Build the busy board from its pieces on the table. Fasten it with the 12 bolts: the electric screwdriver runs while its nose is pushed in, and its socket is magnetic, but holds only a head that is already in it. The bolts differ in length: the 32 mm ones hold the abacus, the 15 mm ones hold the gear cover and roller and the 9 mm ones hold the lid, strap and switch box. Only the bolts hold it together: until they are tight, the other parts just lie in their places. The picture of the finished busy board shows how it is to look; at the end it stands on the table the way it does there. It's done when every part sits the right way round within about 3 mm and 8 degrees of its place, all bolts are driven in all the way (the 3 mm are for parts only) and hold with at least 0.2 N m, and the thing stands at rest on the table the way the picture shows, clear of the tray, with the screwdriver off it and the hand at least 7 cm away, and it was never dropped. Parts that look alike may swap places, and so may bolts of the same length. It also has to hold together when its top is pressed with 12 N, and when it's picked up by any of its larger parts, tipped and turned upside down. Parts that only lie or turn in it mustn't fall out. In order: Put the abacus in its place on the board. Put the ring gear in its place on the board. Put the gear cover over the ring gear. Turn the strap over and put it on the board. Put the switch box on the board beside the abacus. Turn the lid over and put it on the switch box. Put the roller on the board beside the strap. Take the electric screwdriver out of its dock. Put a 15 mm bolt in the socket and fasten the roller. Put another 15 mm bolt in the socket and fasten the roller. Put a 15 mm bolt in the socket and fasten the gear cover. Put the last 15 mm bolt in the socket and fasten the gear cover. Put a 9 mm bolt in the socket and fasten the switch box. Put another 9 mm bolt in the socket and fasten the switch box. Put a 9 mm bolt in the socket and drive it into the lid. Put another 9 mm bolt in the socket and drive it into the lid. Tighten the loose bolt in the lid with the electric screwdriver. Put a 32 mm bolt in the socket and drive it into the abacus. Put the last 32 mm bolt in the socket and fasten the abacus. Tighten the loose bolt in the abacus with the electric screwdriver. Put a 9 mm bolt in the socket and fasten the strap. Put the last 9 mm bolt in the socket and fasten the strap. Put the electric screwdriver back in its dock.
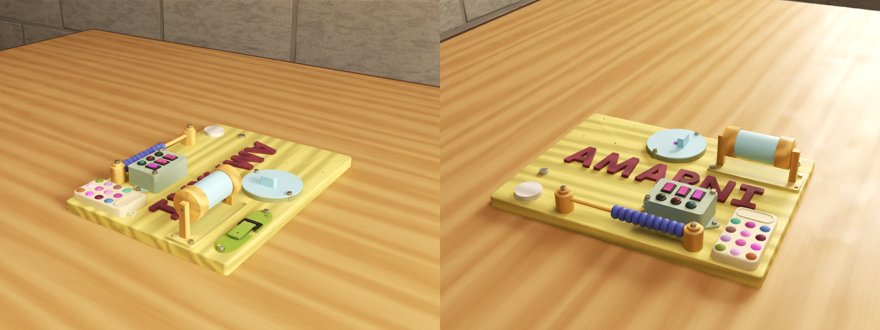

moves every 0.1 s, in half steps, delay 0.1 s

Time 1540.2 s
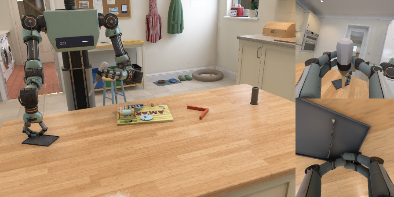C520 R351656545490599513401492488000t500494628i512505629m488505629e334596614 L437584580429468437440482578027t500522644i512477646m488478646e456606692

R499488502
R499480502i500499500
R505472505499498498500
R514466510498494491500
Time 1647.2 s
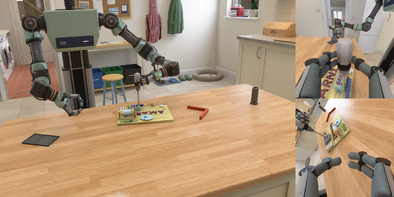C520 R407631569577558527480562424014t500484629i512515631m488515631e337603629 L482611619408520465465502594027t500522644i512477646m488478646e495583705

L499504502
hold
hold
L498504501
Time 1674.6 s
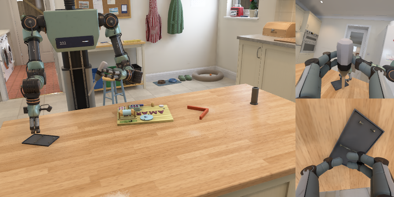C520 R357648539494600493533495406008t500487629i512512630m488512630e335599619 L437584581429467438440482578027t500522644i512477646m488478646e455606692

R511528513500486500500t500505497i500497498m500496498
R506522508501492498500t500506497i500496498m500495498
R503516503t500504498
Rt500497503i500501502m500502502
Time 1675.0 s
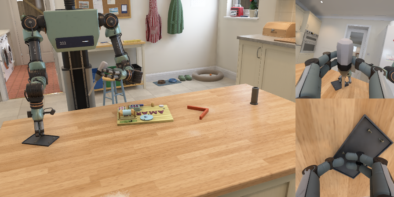C520 R360654541496600492541495409001t500491627i512509629m488509629e336600622 L437584581429467438440482578027t500522644i512477646m488478646e455606692

Rt500496503m500503502
hold
hold
Ri500501500
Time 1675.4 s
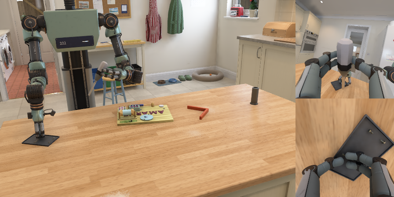C520 R360655541496600492541495409005t500489629i512510631m488510631e336600622 L437584581429467438440482578027t500522644i512477646m488478646e455606692

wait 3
R499502502
R498504501
R498504501
R499504502
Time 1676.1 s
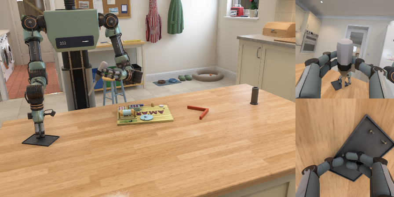C520 R360655541496600492541495409005t500489629i512511631m488510631e336600622 L437584581429467438440482578027t500522644i512477646m488478646e455606692

R499504504
R499498502
Rt500499501
hold
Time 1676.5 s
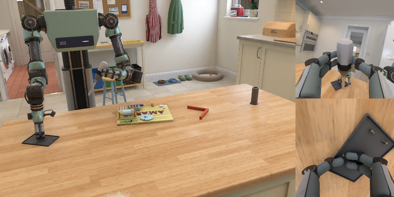C520 R360656541496600492541495409005t500489629i512511631m488510631e336600622 L437584581429467438440482578027t500522644i512477646m488478646e455606692

hold
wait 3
Rt500501501i500498500m500498500
Rt500505500i500495500m500495500
R499502502
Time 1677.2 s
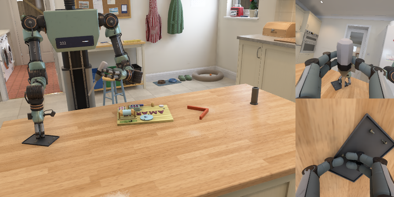C520 R360656541496600492541495409004t500489630i512510631m488510631e336600622 L437584581429467438440482578027t500522644i512477646m488478646e455606692

Rt500505500i500495500m500495500
Rt500501499i500499499m500499499
Rt500503498i500497498m500497498
Rt500504497i500497498m500497498
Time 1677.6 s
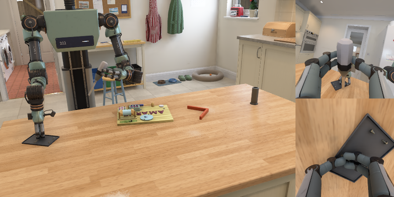C520 R360656541496600493541495409000t500494629i512505630m488505630e336600622 L437584581429467438440482578027t500522644i512477646m488478646e455606692

hold
Rt500502500i500499500
R498500501m500499500
hold
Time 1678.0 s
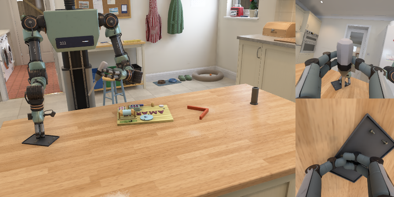C520 R360656541496600492541495409000t500495628i512504630m488504629e336600622 L437584581429467438440482578027t500522644i512477646m488478646e455606692

Rt500502499i500498500
hold
Rm500498499
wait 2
R499496502
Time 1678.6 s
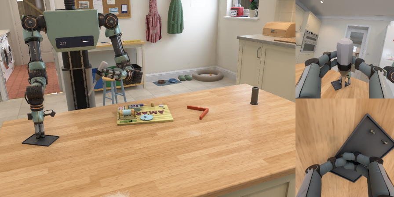C520 R360656541496600492541495409000t500495629i512504630m488504630e336600622 L437584581429467438440482578027t500522644i512477646m488478646e455606692

R499488502
R499480502i500498499
R503470505501502498500
R517464513508510492500
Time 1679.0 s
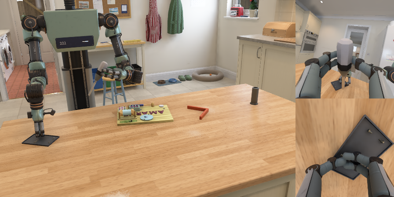C520 R360653541496600492541495409000t500495629i512504630m488504630e336600622 L437584581429467438440482578027t500522644i512477646m488478646e455606692

R536460520517518484500
R554462531525528476500
R568466539533536469500
R575464543536540464500
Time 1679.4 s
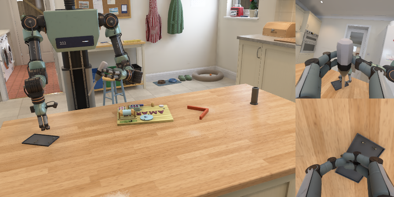C520 R369645546510599506526503403000t500495629i512504630m488504630e337598619 L437584581429467438440482578027t500522644i512477646m488478646e455606692

R577462545536540464500t500503498i500498499m500498499
R577464545536540464500m500497499
R573470544535540464500
R574470547536540464500t500503498i500497499
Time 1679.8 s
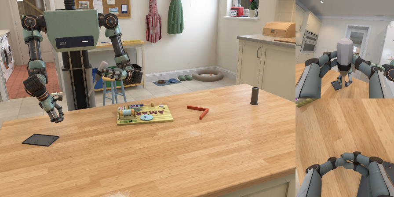C520 R386638556540589524500527404000t500495629i512504630m488503630e338597617 L437584581429467438440482578027t500522644i512477646m488478646e455606692

R574468549536540464500
R569468545534538466500i500498499
R563472544531534469500m500498499
R549478534523526477500
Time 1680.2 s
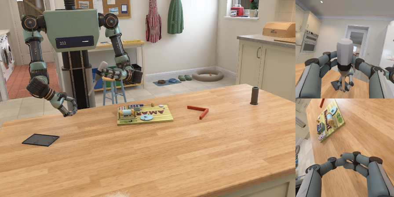C520 R402632566568568529483553417000t500495629i512503630m488503630e337601624 L437584581429467438440482578027t500522644i512477646m488478646e455606692

R533484523515518483500
R514492510506510491500
hold
R498498501501500498500
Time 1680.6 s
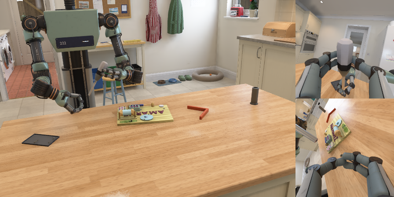C520 R408629570577558527480562424000t500495629i512503630m488503630e338603630 L437584581429467438440482578027t500522644i512477646m488478646e455606692

hold
hold
hold
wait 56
L493504502501494502500
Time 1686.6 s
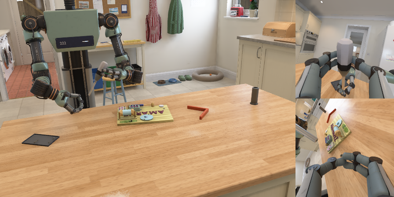C520 R408629570577557527480562424000t500495629i512503630m488503630e337603630 L437584581429467438440482578027t500522644i512477646m488478646e455606692

L483516502505482505500
L475524500509474506500
L473528501510470509500
L475528500508472508500
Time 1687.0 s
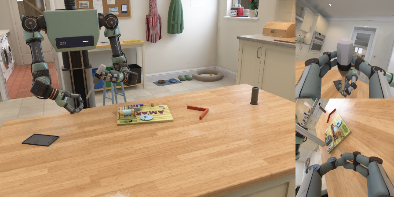C520 R408629570577557527480562424000t500495629i512503630m488503630e337603630 L433588580440468427430476568027t500522644i512477646m488478646e448608697

L480524499505484503500
L486516498
L494506498500498500500
hold
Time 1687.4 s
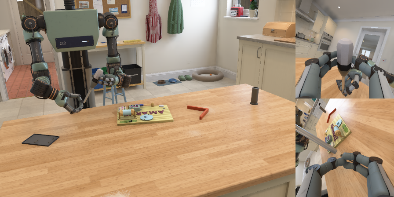C520 R408629570577557527480562424000t500495629i512503630m488503630e337603630 L430593579449469420424472559027t500522644i512477646m488478646e436608702

hold
hold
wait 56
L499498504
L499500504
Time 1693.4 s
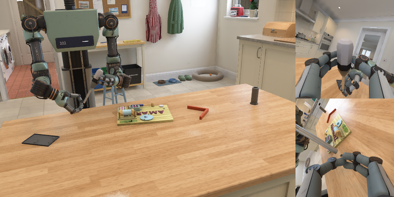C520 R408629570577557527480562424000t500495629i512503630m488503630e337603630 L430594579449469419424472559027t500522644i512477646m488478646e436608702

L499500504
R499496502 L498502506
hold
L497500503
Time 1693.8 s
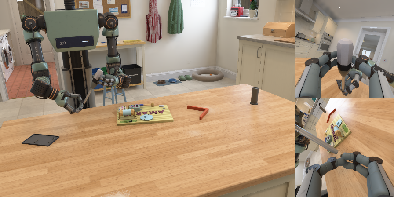C520 R408629570577557527480562424000t500495629i512503630m488503630e337603630 L430594580449469419424472559027t500522644i512477646m488478646e436608702

L498500501
L496502501
L496500501
L496500501
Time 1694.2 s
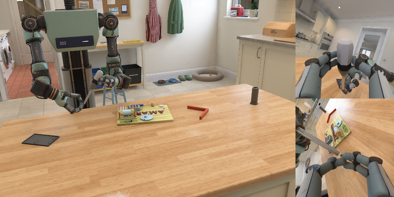C520 R408629570577557527480562424000t500495629i512503630m488503630e337603630 L430595580449469419424472559027t500522644i512477646m488478646e435608702

L498502501
L498502501
L498500501
L496500501
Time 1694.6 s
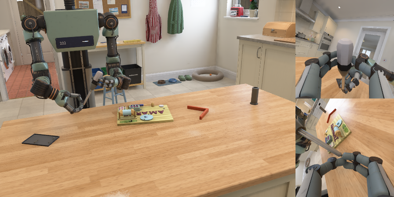C520 R408629570577557527480562424000t500495629i512503630m488503630e337603630 L429596580449469420424472559027t500522644i512477646m488478646e435608702

L496500501
L496502501m500526490
hold
Rt500502499 L498502501
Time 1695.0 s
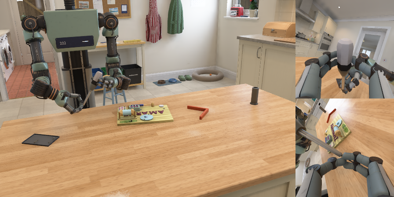C520 R408629570577557527480562424000t500495629i512504630m488503630e337603630 L429597579449469420424472559027t500522644i512477646m488478646e434608702

hold
hold
L498498501
L499496502
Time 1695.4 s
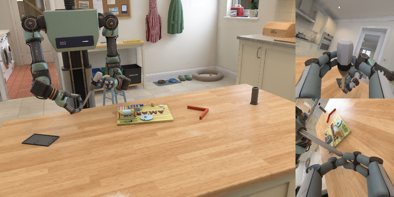C520 R408629570577557527480562425000t500496629i512504630m488503630e337603630 L429597579449469420424472559027t500522644i512477646m488478646e434608702

L501494502
L501492502
L501490502
L501492502
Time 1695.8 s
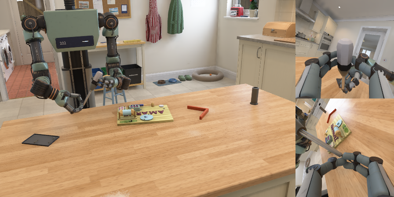C520 R408629570578557527480562424000t500495629i512504630m488503630e337603630 L429596579449469419424472559027t500522644i512477646m488478646e435608702

hold
hold
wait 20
L499494504
L505486505
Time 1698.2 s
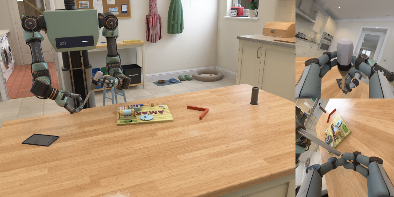C520 R408629570577557527480562424000t500495629i512504630m488503630e337603630 L429596579449469419424472559027t500522644i512477646m488478646e435608702

L511476507
L516468509
R499500502 L518466509
L514470508
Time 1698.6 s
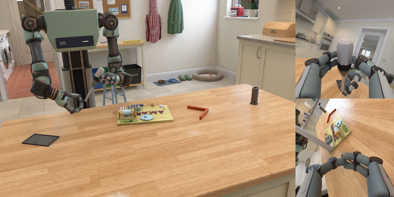C520 R408629570577557527480562424000t500495629i512504630m488503630e337603630 L432591581449469420424472559027t500522644i512477646m488478646e438608703

L511476507
hold
hold
hold
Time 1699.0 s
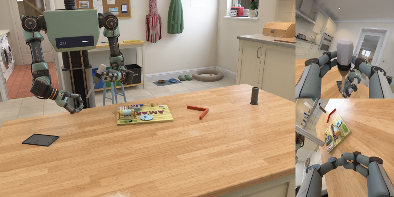C520 R408629570577557527480562424000t500495629i512504630m488503630e337603630 L434588581449469419424472559027t500522644i512477646m488478646e442607705

hold
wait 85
L496500499500502500500
L494508492499506502500
L489516487499508502500
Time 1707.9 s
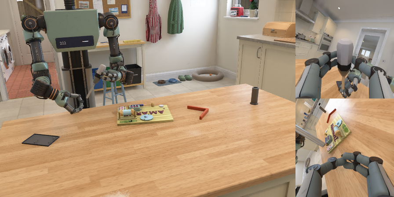C520 R408629570577557527480562424000t500495629i512504630m488503630e337603630 L434588581448469420425472559027t500522644i512477646m488478646e442608704

R499498502 L488522482499510502500
L487520486499508502500
L488516493
L490510497
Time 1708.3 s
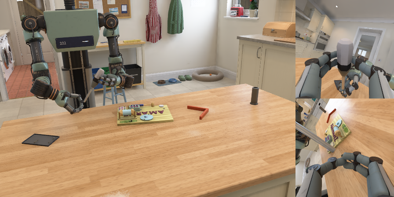C520 R408629569577557527480562424000t500495629i512504630m488503630e338603630 L431593578444468423429471564027t500522644i512477646m488478646e441608698

hold
hold
hold
hold
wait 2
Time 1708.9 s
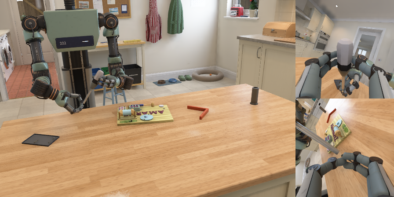C520 R408629570577557527480562424000t500495629i512504630m488503630e338603630 L431594577444468423429471564027t500522644i512477646m488478646e439608697

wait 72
L499498504
L500500506
L500502506
L501502504
R498496501 L499502504
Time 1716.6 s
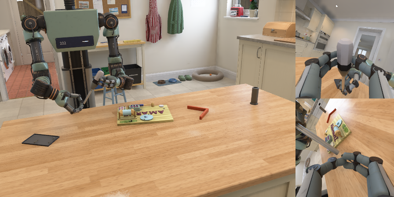C520 R408629570577557527480562424000t500495629i512504630m488503630e338603630 L431595578444468423429471564027t500522644i512477646m488478646e440608698

hold
L498500501
L498500501
L496502501
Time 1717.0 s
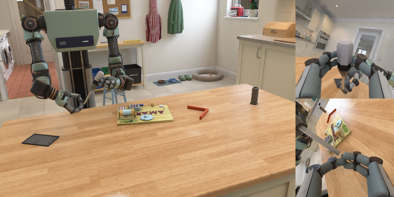C520 R408629570577557527480562424000t500495629i512504630m488503630e337603630 L431596578444468423429471564027t500522644i512477646m488478646e440608698

L496502501
L496500501
L498500501
L498500501
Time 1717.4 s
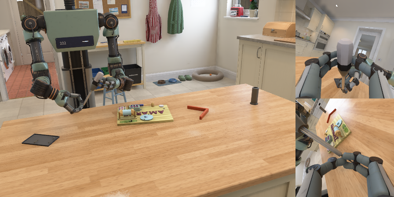C520 R408629569577557527480562424000t500495629i512504630m488503630e337603630 L430597578444468423429471564027t500522644i512477646m488478646e439608698

L498500501
Rt500503498 L496500501
Rt500502499 L496500501
L496502501
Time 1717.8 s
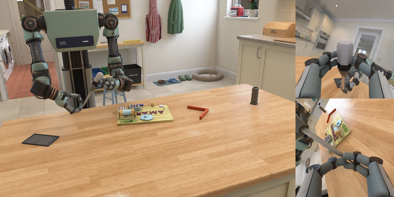C520 R408629569577557527480562424000t500495629i512504630m488503630e337603630 L430597578444468423429471564027t500522644i512477646m488478646e439608698

R501496502
hold
hold
L499496502
L501494502
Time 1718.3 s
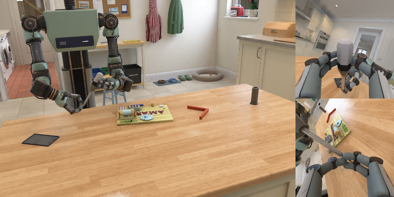C520 R408630570577557527480562425000t500496629i512504630m488503630e337603630 L430597578444468423429471564027t500522644i512477646m488478646e438608698

L501492502
L501492502
L501492502
Rt500502498
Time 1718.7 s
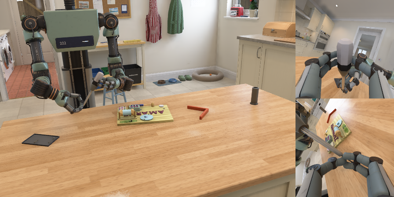C520 R408629570578557527480562424000t500495629i512504630m488503630e337603630 L430597578444468423429471564027t500522644i512477646m488478646e439608698

hold
hold
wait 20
L503488505
L511478507
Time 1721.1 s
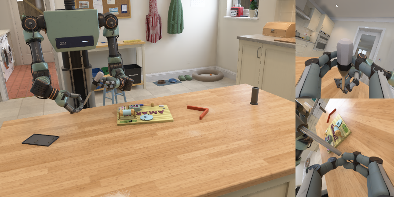C520 R408629570577557527480562424000t500495629i512504630m488503630e337603630 L431596578444468423429471564027t500522644i512477646m488478646e439608698

L516472509
R499500502 L519466507
L515468506
R499498502 L511474505498500499500
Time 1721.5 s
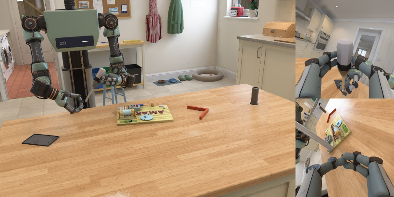C520 R408629570577557527480562424000t500495629i512504630m488503630e337603630 L434591579444468423429471564027t500522644i512477646m488478646e443608700

L507484506
hold
hold
hold
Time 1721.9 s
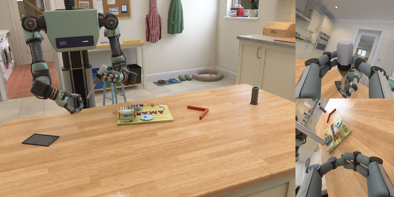C520 R408629570577557527480562424000t500495629i512504630m488503630e338603630 L436588580444468424429472564027t500522644i512477646m488478646e446608700

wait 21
R498498501
R487502494494494507500
R471508486486486513500
R451516474478474521500
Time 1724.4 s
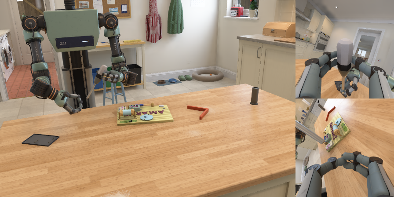C520 R407630569575561528481559422000t500495629i512504630m488503630e337603629 L436588580444468424429472564027t500522644i512477646m488478646e446608700

R435526464472466528500
R426526458468462533500
R423528457466462534500
R422528458464460534500
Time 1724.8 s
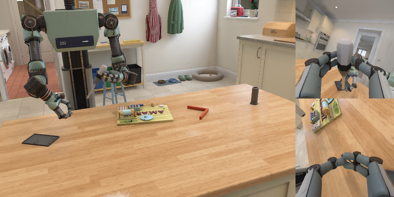C520 R392636560552580528492538408000t500495629i512504630m488503630e336599620 L436588580444468423429472564027t500522644i512477646m488478646e446608700

R422532458464458536500
R426532460464460536500
R424530459464460536500
R423530461464460536500
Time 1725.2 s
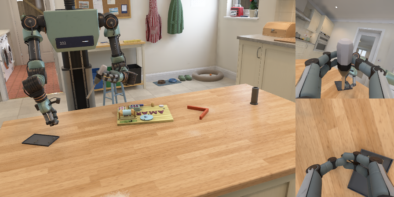C520 R375643550522596516515513402000t500495629i512504630m488503630e337597617 L436588580444468424429472564027t500522644i512477646m488478646e446608700

R425532461464462534500t500502499m500499499
R438532469469468529500
R456534480478476521500m500498499
R480530490487488511500
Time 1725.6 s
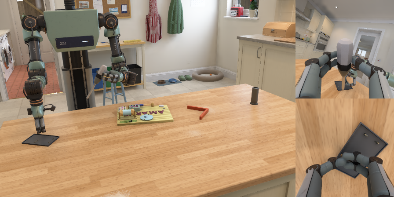C520 R361650542498600496539497408000t500495629i512504630m488504630e336599620 L436588580444468424429472564027t500522644i512477646m488478646e446608700

R494526498
R501514502
R501504502500500500500
hold
